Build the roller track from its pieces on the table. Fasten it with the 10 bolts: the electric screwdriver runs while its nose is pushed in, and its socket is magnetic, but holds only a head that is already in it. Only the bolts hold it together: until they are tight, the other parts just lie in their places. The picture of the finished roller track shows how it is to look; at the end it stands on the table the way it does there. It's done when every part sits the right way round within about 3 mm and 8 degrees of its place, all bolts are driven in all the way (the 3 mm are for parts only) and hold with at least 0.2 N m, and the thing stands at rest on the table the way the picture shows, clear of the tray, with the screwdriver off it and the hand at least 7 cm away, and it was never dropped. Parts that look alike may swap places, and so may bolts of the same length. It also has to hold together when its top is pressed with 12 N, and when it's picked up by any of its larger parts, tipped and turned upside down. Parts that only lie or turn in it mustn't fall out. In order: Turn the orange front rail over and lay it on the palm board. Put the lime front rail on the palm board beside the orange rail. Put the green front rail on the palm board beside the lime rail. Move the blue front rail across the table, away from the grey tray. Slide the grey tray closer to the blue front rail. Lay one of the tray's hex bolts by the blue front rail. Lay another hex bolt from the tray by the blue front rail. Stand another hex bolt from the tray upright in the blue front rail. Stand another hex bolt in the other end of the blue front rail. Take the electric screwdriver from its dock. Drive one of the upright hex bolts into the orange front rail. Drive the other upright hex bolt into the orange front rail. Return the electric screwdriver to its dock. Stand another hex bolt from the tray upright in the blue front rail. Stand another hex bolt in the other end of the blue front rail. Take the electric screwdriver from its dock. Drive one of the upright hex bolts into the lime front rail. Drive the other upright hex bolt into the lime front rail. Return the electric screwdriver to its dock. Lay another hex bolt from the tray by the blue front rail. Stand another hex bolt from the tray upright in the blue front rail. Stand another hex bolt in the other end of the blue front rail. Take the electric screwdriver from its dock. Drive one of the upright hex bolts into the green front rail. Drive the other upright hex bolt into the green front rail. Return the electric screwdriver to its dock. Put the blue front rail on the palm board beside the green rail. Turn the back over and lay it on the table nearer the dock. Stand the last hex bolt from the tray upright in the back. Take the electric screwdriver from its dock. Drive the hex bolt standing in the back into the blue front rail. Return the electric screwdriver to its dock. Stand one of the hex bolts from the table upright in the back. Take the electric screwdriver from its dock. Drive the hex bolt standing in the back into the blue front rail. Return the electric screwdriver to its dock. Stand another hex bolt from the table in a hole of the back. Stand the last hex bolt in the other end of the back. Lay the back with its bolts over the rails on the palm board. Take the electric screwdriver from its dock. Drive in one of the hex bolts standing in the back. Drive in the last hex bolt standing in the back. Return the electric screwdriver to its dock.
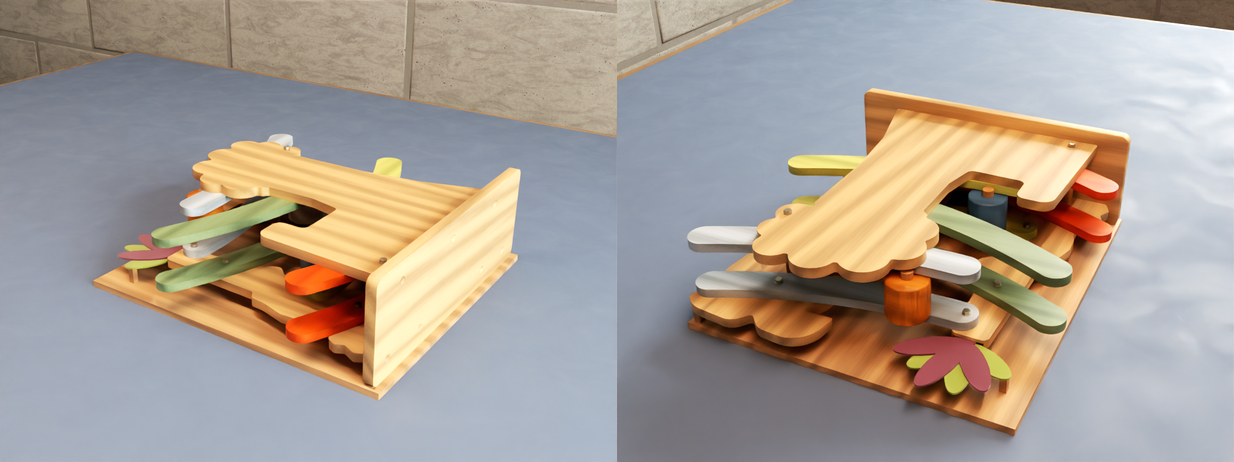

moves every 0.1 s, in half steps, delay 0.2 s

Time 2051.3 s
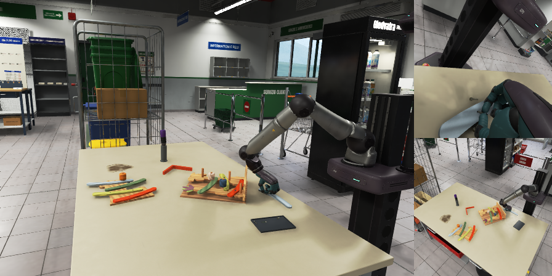C513 R580643579503600499594497465000t518540604i519556605m507544570r490540562l479539556e599529548

Rt500502500i500497500m500500497l500500498
R500496500t500502500m500500497r500501497l500500498
R500492500m500500497l500500498
R500488500t500503499i500496499m500500497r500501498
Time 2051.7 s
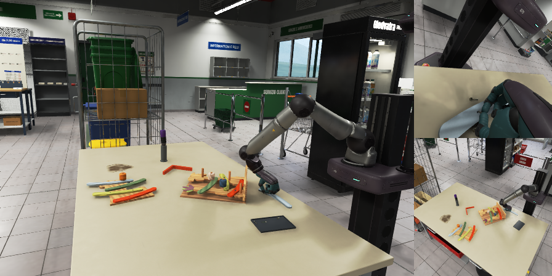C513 R580642579503600499594497465000t518541604i519555606m507544567r490540559l479540553e599529548

R502484501t500504499m500501498r500501498l500501499
R503480502i501496498
R503478502m500501499r499501499
R502478501t501505498i501495498r499502499l500501499
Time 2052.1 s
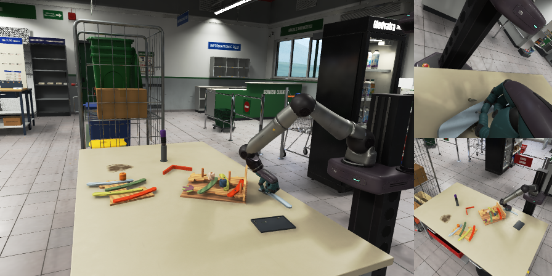C513 R580641579503600499594497465000t518541605i519554607m507545563r490542557l479541552e600527548

R502482501
hold
Ri501495497
hold
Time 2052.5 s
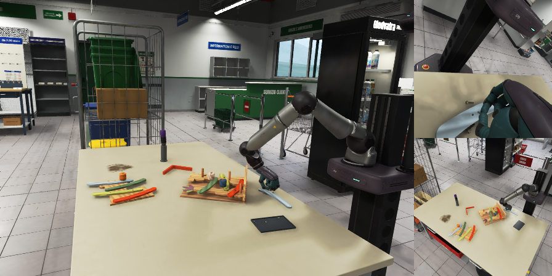C513 R580637579502600499594497465000t518541605i519554607m507545563r490543556l478542551e601526548

hold
hold
hold
hold
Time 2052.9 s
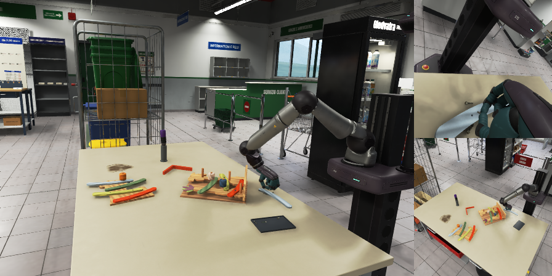C513 R580637579503600499594497465000t518541606i519554607m507545563r490543556l478542551e601525548

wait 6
R500498500499502502500t500504498i500496497
R498498499498500503500t500503498
R498496499493502507500t500503499
R498494499490504512500t500502499i500497498
R500492500486508517500m500500501r500500501l500499501
R503490499484512521500
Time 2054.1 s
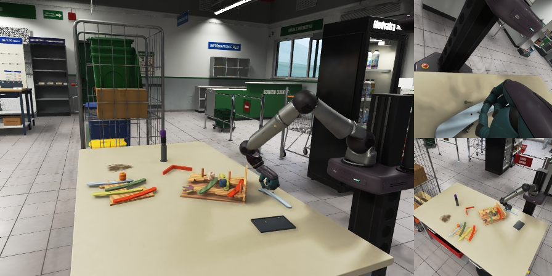C513 R579637578500600496593499464000t518541605i519554607m507545563r490543556l478542551e602524549

R504490501481514521500m500499501r500499501
R504488501480516523500m500499501
R503490502479518522500l501500501
R503490502479518522500m500500501r500500501
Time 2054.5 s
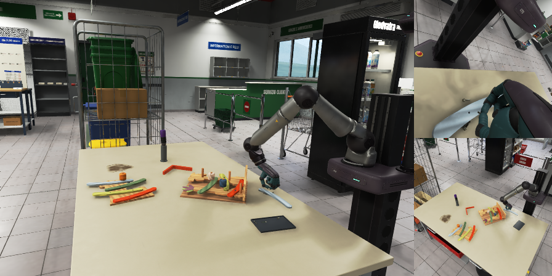C513 R579635578488598488590506458000t518541606i519554607m507545564r490543557l478541552e605518554

R504494505478518519500
R504494505478518519500
R503496507478518519500
R504498505476518518500
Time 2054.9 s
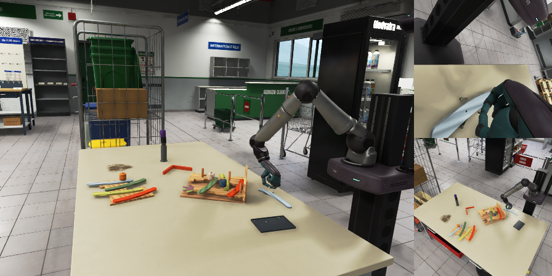C513 R579634578474594478584511447000t518541606i519554607m507544564r490542558l479541552e607514562

R504500505475518517500
R503502507475520517500
R503502507473522516500
R502504508473524516500
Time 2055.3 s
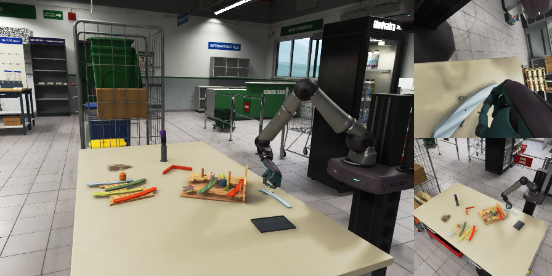C513 R578633579461587468577511437000t518541606i519554607m507544564r490542558l479541552e607513570

R501508506472522513500
R500512507476522511500
R499514504480518508500m500500501
R501518506484514506500
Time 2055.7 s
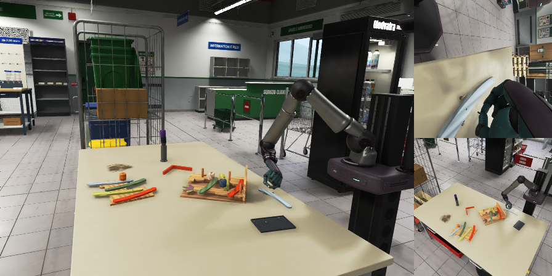C513 R578634579449577462567507426000t518541606i519554607m507544564r490542558l479541552e607516580

R501516503
R502514501494504501500t500501500
R502510501
hold
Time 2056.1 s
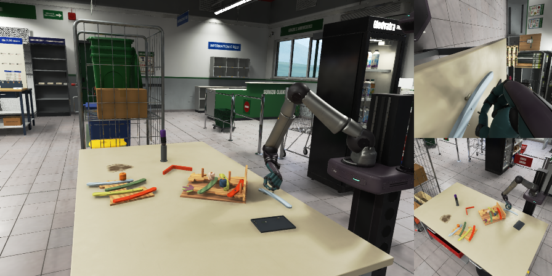C513 R577637580444572459560502420000t518541606i519554607m507544565r490542558l479541552e605520585

Rt501502499i501497498
hold
Rt500502499
hold
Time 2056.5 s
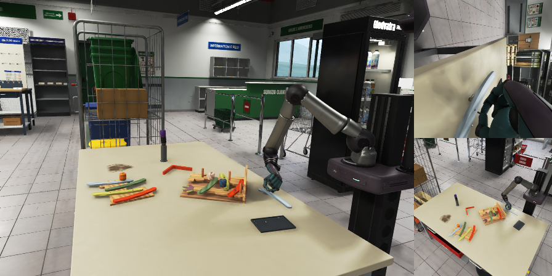C513 R577638580444572459560502420000t518541606i519554607m507544565r490542558l479541552e605520585

hold
hold
hold
hold
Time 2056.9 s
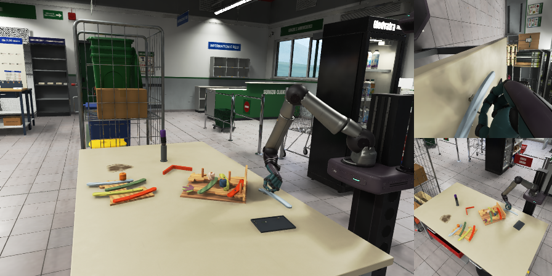C513 R577638580444572459560502420000t518541606i519554607m507544565r490542558l479541552e605520585

hold
R502498501498500503500
R503498502495500508500
R505498503491500513500
R506500502486500517500
R506500502485500519500
R505502503484500521500
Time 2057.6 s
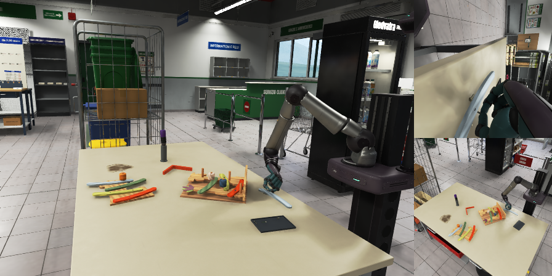C513 R578638581440568457560502420000t518541606i519554607m507544565r490542558l479541552e605522589

R507502504484500521500
R506500502484498521500
R506500502488498518500
R507500500490500515500
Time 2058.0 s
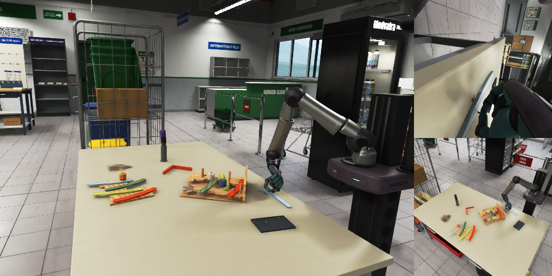C513 R578638581433556451560502420000t518541606i519554607m507544565r490542558l479541552e605525596

R506500502493500510500
hold
hold
hold
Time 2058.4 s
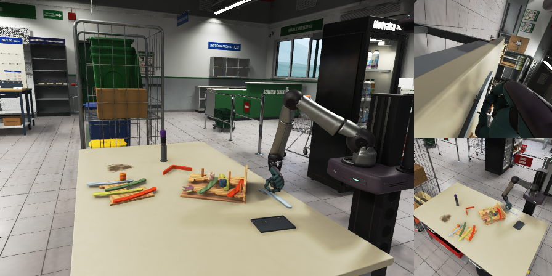C513 R579638581429547448560502420000t518541606i519554607m507544565r490542558l479541552e605528599

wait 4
Rt500502500
hold
hold
hold
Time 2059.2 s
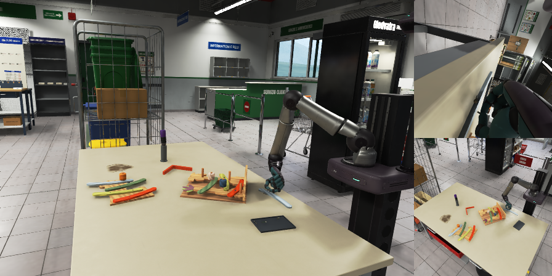C513 R579638581429547448560502420000t518541606i519554607m507544565r490542558l479541552e605528599

hold
R503500499501500498500
R501502498
R501504498
R501504498
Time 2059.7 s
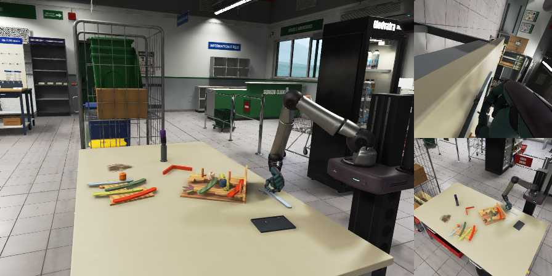C513 R579638581429547448560502420000t518541606i519554607m507544565r490542558l479541552e605528599

R501502498
R499500497
R499500497
R501500496499500502500
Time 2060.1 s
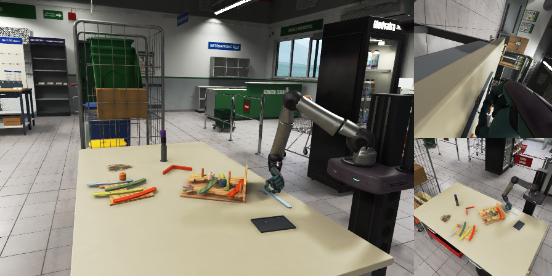C513 R579639581429548448560502420000t518541606i519554607m507544565r490542558l479541552e605528599

R502500497498500503500t501503498
R503500499496500507500t500503498i500499500
R504500501493500510500
R504500501491500513500
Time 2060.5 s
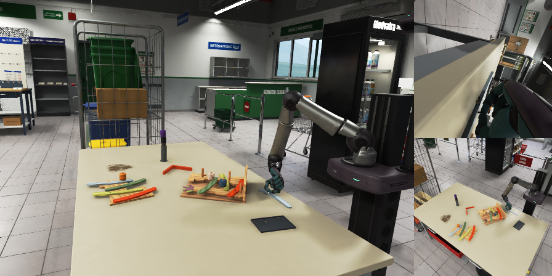C513 R578639580429547447560502420000t518541606i520552606m507545565r490542558l479541552e605529599

R501498498502500497500
hold
hold
R503500499
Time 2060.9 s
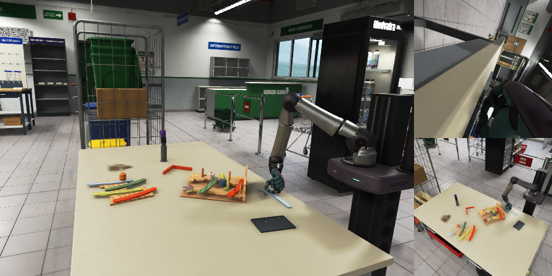C513 R578639580428544447560502420000t518542606i520553606m507545565r490542558l479541552e605529600

hold
R503498499499500502500
R503500499495500508500
R504500498489500517500
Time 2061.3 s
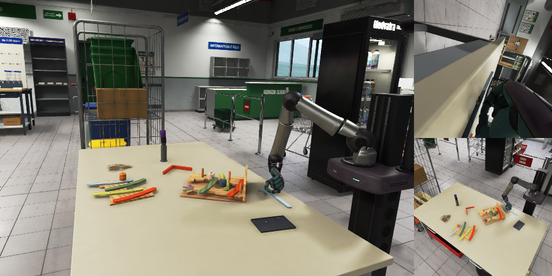C513 R578639580428546447560502420000t518542606i520553607m507545565r490542558l479541552e605529600

R506500499488498518500
R507500500491498513500
hold
R506500499
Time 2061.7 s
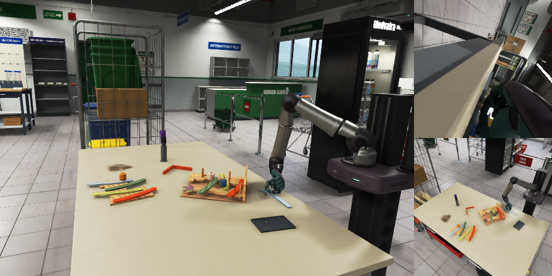C513 R579638580425536444561503421000t518542606i520553607m507545565r490542558l479541552e605532604

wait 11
R503498499
hold
hold
hold
hold
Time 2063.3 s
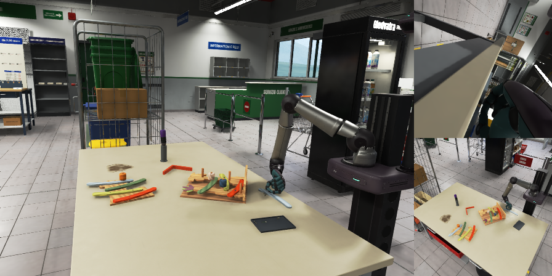C513 R579639580425535444561503421000t518542606i519553607m507544565r490542558l479541552e605533604

hold
Rt500500499i499500500m500499503r500499503l500499502
Rt500497500i499502501m499500506r500498506l500498505
Rt499496501i499503502r500498507l500498506
Rt500497501m500501504r500499505l500499505
Rm500500502r500500503
Rt500498500i500502499m500500502
Rt500498500i500502499m500500502
